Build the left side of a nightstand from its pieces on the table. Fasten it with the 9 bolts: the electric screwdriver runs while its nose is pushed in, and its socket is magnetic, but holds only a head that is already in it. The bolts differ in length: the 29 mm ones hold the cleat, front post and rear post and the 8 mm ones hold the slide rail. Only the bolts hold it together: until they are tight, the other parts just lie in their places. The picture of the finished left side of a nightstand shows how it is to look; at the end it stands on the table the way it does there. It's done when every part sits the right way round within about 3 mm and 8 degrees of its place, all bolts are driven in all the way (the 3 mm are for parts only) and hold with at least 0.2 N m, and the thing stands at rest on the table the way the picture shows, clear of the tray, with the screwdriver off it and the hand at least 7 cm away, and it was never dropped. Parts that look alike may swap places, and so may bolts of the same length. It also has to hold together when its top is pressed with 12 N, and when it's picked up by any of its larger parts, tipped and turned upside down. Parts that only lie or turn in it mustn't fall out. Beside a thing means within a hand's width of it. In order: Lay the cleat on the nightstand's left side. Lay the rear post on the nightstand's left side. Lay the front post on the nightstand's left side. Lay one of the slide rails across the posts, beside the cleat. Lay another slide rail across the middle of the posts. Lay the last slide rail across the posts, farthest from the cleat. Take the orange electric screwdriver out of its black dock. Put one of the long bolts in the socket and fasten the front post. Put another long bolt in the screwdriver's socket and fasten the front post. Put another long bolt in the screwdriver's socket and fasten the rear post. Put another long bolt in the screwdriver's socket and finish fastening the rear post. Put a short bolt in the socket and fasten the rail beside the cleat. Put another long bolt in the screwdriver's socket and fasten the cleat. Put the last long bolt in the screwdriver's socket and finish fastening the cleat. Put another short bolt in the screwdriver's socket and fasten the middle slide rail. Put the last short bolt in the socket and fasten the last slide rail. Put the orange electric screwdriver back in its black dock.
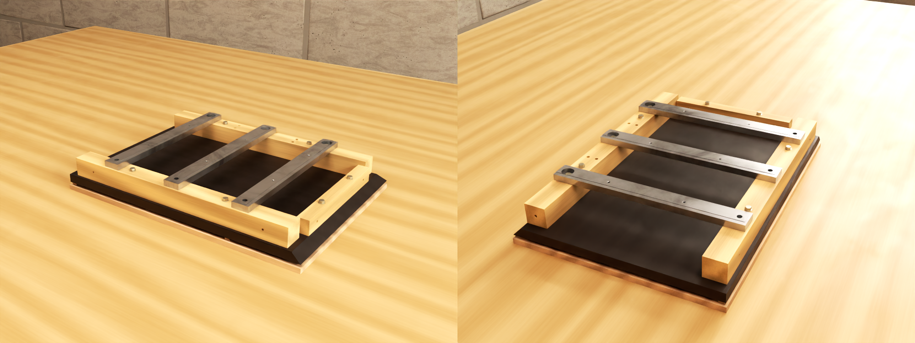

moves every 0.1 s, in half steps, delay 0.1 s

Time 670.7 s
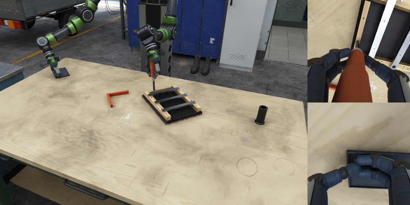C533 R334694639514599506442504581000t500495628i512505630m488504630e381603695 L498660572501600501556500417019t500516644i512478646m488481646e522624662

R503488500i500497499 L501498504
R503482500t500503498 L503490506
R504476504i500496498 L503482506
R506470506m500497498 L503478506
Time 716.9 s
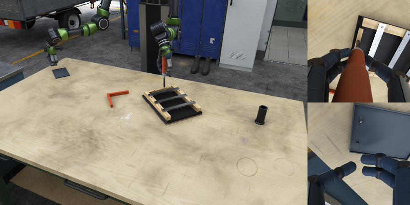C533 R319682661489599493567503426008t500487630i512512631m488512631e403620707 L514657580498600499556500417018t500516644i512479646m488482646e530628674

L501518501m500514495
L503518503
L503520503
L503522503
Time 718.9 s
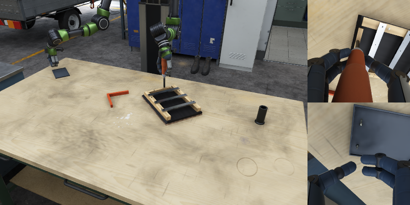C533 R319686661488599493567503426008t500487630i512512631m488512631e403620707 L513659580499600499556500417018t500516643i512478646m488482645e530628674

R511544506
R507534501
R506524500
R503514500
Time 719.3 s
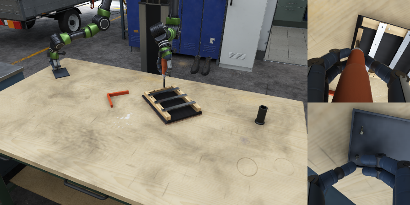C533 R321692662488599493568503426008t500487630i512512631m488512631e404621708 L514659580498600499556500417018t500516643i512478646m488482645e530628674

L501524504
hold
hold
hold
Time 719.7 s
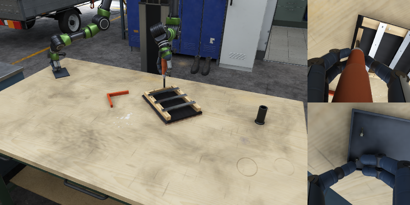C533 R321693662488599493568503426008t500487630i512512631m488512631e404621708 L513659580498600499556500417018t500516643i512478646m488482645e530628674

L504524504
hold
hold
hold
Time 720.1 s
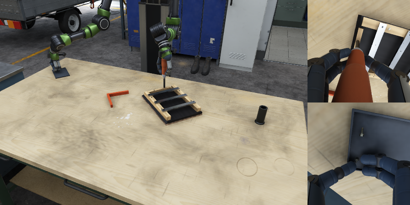C533 R321693662488599493568503426008t500487630i512512631m488512631e404621708 L514659580498600499556500417018t500516643i512478646m488482645e530628674

R503500497
R503502497 L501524504
R503504500
L501524504
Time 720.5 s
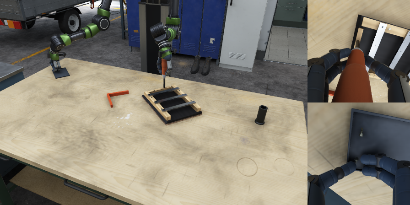C533 R321694662488599493568503426007t500487630i512512631m488512631e404620707 L514659580498600499556500417018t500516643i512478646m488482645e530628674

R503504500
hold
R503498500
hold
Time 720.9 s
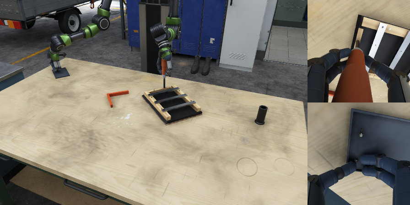C533 R321694662488599493568503426007t500488629i512511630m488512631e404620707 L514659580498600499556500417018t500516643i512478646m488482645e530628674

Rt500499500
hold
hold
Ri500501501
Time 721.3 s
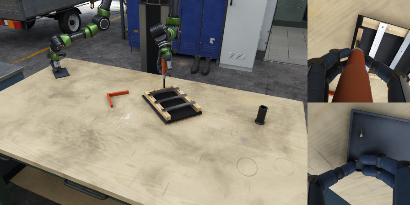C533 R321694662488599493568503426008t500487629i512511630m488512631e404621708 L513660580498600499556500417018t500516643i512478646m488482645e530628674

hold
L504524504
R501500499
Ri500500499 L503524506
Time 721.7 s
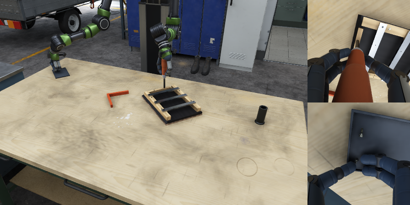C533 R321694662488599493568503426008t500487629i512512631m488512631e404621708 L514660580498600498556500417018t500516644i512478646m488482645e530628674

R501502499i500500499
Rt500505500i500495500m500495500
L501526504
R503496500m500495500
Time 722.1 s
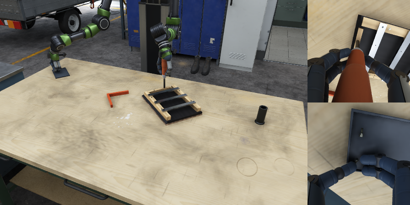C533 R321694662488599493568503426002t500490629i512509630m488509631e404620707 L514660580498600498556500417018t500516644i512478646m488482645e530628674

Rt500505500i500496500m500495499
R500504500t500501500i500499500m500498499
Rt500503498i500498499m500497498
R501506499t500503498i500497499m500497499
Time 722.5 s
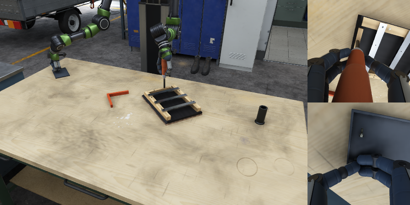C533 R321694662488599493568503426000t500494629i512506630m488505630e404620707 L514660580498600498556500417018t500516644i512478646m488482645e530628674

R503504500i500498499
R503502500i500498500m500498499
Rt500503499i500498500m500498499
hold
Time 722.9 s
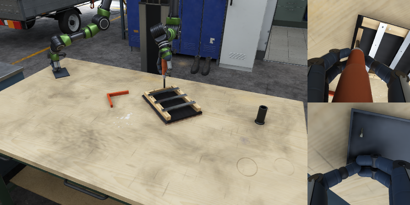C533 R321694662488599493568503426000t500495628i512505629m488504630e403620707 L514660580498600498556500417018t500516644i512478646m488482645e530628674

Rt500504498i500497499m500497499
hold
hold
hold
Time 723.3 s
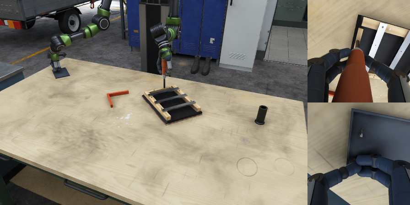C533 R321694662488599493568503426000t500495628i512505629m488504630e404620707 L514660580498600499556500417018t500516644i512478646m488482645e530628674

hold
R503500500 L503520506
R503498500 L503512506
R503494500 L503504506
R503488500 L501496504
R500480500 L501488504
R499474499 L501482504
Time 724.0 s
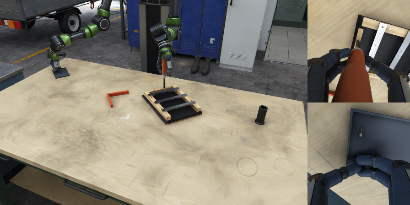C533 R321693662488599493568503426000t500495628i512505629m488504630e404621708 L514659580498600499556500417019t500516644i512478646m488482645e530628674

R497470497 L503476503
R493464493 L503464503
R487460490 L503454503
R486458489 L503452503
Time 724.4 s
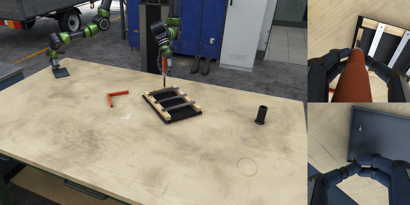C533 R320688661487599493568503426000t500495628i512505629m488504630e404620707 L514654580498600499556500417019t500516644i512478646m488482646e530627673

R486462489 L501452501
R489470489 L500454500
R493478493 L500464500
hold
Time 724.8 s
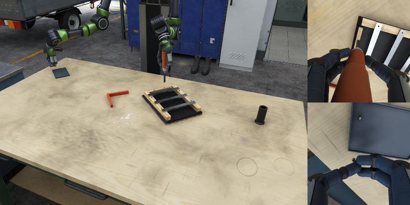C533 R317683659488599493568503426000t500495628i512505629m488504630e402619706 L514647580498600499556500417019t500516644i512478646m488482646e529627671

R499492499
hold
hold
hold
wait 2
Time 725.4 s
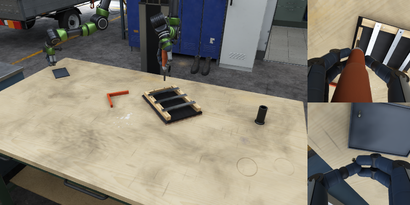C533 R317682658488599493568503426000t500495628i512505629m488504630e401619705 L514646580498600499556500417019t500516644i512478646m488482646e529627670

hold
hold
hold
hold
hold
hold
hold
hold
hold
hold
hold
hold
hold
hold
hold
hold
hold
hold
hold
hold
hold
hold
hold
hold
hold
hold
hold
Lm500516494
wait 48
L501496504499500501500
R507496496497504497500 L493496507499500504500
R514494489494508494500 L480498509500498508500
R525490477489514489500 L460498514500496514500
R537486469483520483500 L441498517503494520500
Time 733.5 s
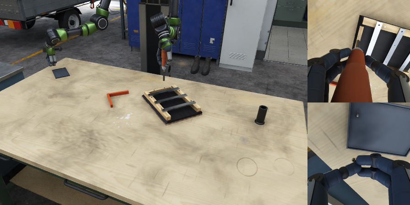C533 R318681657489599492566501425000t500495628i512505629m488504630e401619705 L512646581495600499556502417019t500516644i512478646m488482646e529627671

R545484460477524480500 L425496522503494525500
R551482455474528477500 L414496524503494528500
R554480452474530475500 L408496527502494530500
R556478449474532475500 L407498529502492530500
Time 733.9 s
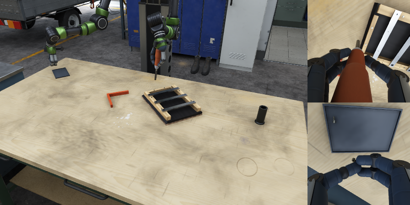C533 R325679650498598481554485417000t500495628i512505629m488504630e401618704 L499646584482598500558510419019t500516644i512478646m488482646e528627671

R556478449474532475500 L410498529502492533500
R558480450472532475500 L410498531502492533500
R556480452472530475500 L410498531502492533500
R558482450472530475500 L407498529503492531500
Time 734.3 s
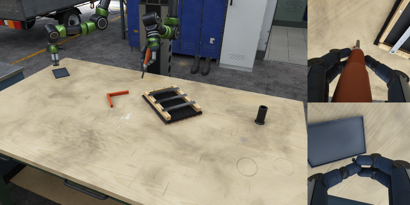C533 R334676642506594466536467413000t500495628i512505629m488504630e401618704 L484646588466594499559520422019t500516644i512478646m488482646e527627674

R558480450473530473500 L405498530503492531500
R558482450473532473500 L404498529503492531500
R558480450473532473500 L408500530502492533500
R558480447472530475500 L407500529502494533500
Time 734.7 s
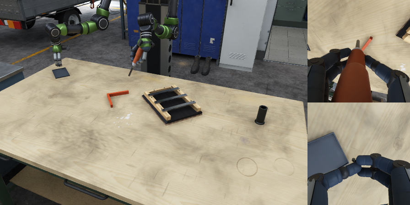C533 R344673633511587451515450415000t500495628i512505629m488504630e403619705 L468647593451587498558531425019t500516644i512478646m488482646e526627675

R558480447473530476500 L407500529502494533500
R559482449474530475500 L407498529503492531500
R558484453476530473500 L407500529503492531500
R556486457477530472500 L407500529503492531500
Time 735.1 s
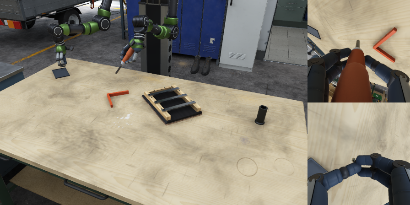C533 R353670624513577438493438422000t500495628i512505629m488504630e406621706 L452647597437577497555542428019t500516644i512478646m488482646e525628677

R554490463483528469500 L408500530502492533500
R552494470487528465500 L410500529502492533500
R551496474493526462500 L411500527502494530500
R549500479496524459500 L417500524502494527500
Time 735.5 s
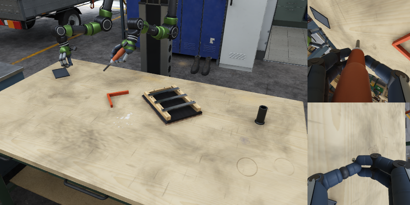C533 R361669618514569429470434431000t500495628i512505629m488504630e408622707 L437647601425565494550552431019t500516644i512478646m488482646e525628678

R548502480498522459500 L428502519502496521500
R547504481500522458500 L442506513501496516500
R548506483500522458500 L456510507
R549504481500522458500 L467512504
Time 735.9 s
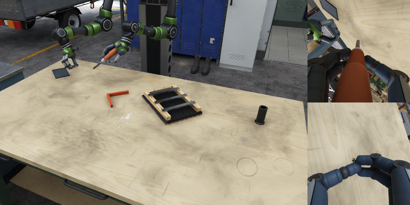C533 R369669614520564426447443437000t500495628i512504629m488504630e408622707 L425648604418557493546558433019t500516644i512478646m488482646e523627678

R549504481500522458500 L476512502500500503500
R549504481500522458500 L480512500
R551504483500522458500 L487510499
R551504483500522458500 L492508500
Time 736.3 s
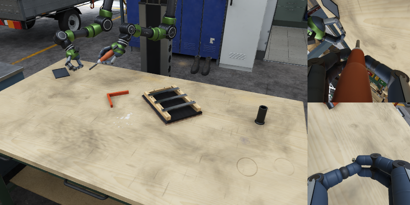C533 R376670611525559423428458444000t500495628i512504629m488504630e409622707 L420650604417555493545559433019t500516644i512478646m488482646e521627677

R551506483500522458500
R549506481500522458500
R551504483500522458500
R548504483498522459500i500497499
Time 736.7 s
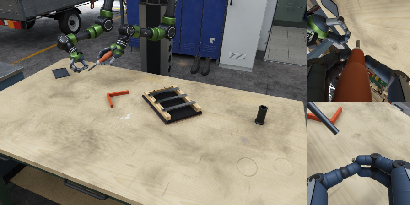C533 R384671608529553420414477454000t500495628i512504629m488504630e411623708 L419651604417555493545559433019t500516644i512478646m488482646e521627677

R547502484498522462500
R542502486498520465500
R534502489500516472500
R525502491500510480500 Li500519493
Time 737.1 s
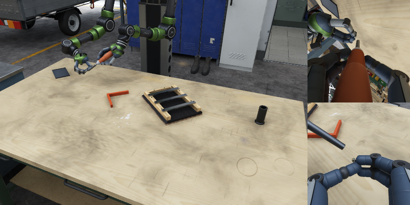C533 R391672605530547417407496465000t500495628i512504630m488504630e413624709 L419651604417555493545559433019t500516644i512478646m488482646e521627677

R514500494500506489500
hold
R504498501
hold
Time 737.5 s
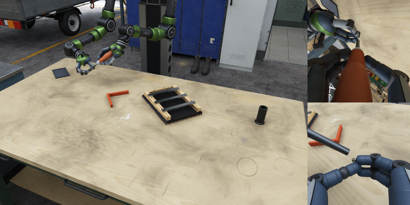C533 R393672604530545416405503468000t500495628i512504630m488504630e414624709 L419651604417555493545559433019t500516644i512478646m488482646e521627677

hold
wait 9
L503502506
L503508508
L497512508
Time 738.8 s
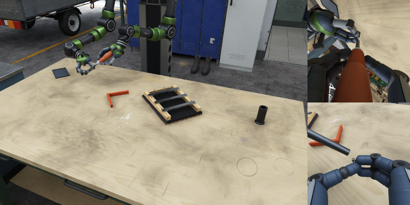C533 R393672604530545416405503468000t500495628i512504630m488504630e414624709 L420652604417555493545559433019t500516644i512478646m488482646e521627677

L493512504
L492508503
L493504501
L494502500
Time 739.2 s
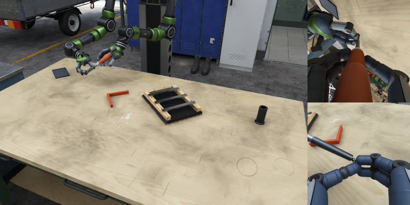C533 R393672604530545416405503468000t500495628i512504630m488504630e414624709 L418654605417555493545559433019t500516644i512478646m488482646e521627677

L497502500
L497502500
L497500503500498500500
L497500503511492500500
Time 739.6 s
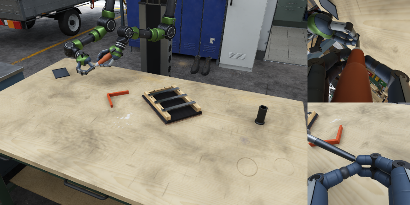C533 R393672604530545416405503468000t500496627i512505630m488504630e414624709 L417654605417555493545559433019t500516644i512478646m488482646e520627677

Rt500502499 L499500504524482501500
L500500503537474503500
Rt500503499i500496498m500497499 L500500503542470503500
L501500501544470504500
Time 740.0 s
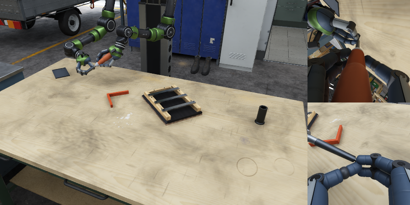C533 R393672604530545416405503468000t500497628i512505630m488504630e414624709 L417655605417556492551569448019t500516644i512478646m488482646e518626675

L501500501545470503500
Rt500503498m500496498 L501500501545470503500
L501500501545470503500
L503500503545470503500
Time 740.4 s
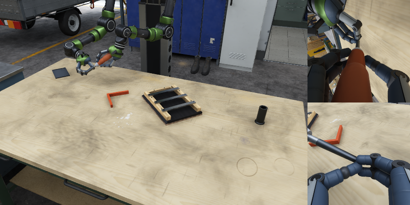C533 R393672604530545416405503468000t500497628i512504631m488504630e414624709 L417655605418556492556579476019t500516644i512478646m488482646e516625672

L501498504545468503500
L501498504545468503500
L503500503545470503500
Ri500496498 L501500504542470503500
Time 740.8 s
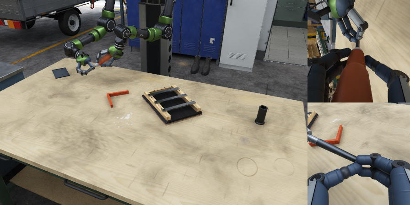C533 R393672604530545416405503468000t500497628i512504631m488504630e414624709 L417655605418557491556582506019t500516644i512478646m488482646e514624669

L503500503542472503500
L501498504533478501500
L501498504517488500500
L501498501496504499500
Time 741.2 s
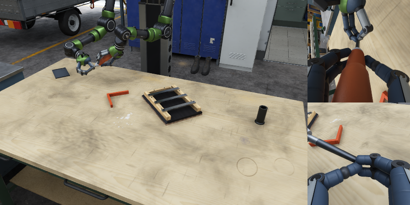C533 R393672604530545416405503468000t500497628i512504630m488504630e414624709 L417655606418557491553580529019t500516644i512478646m488482646e513624667

L500498500477516497500
L500496500465526496500
L501498499459530496500
L500498500456530496500
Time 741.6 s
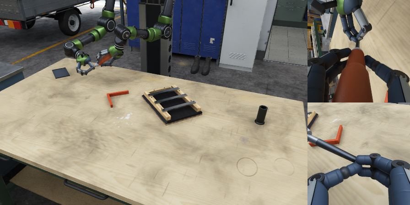C533 R393672604530545416405503468000t500497628i512504630m488504630e414624709 L417655605418557491556582511019t500516644i512478646m488482646e513624668

L501500501455530497500
Rt500501500i500498499m500497499 L501498499455532497500
Rt500502499i500497498 L501498499455532497500
L500496500453532496500
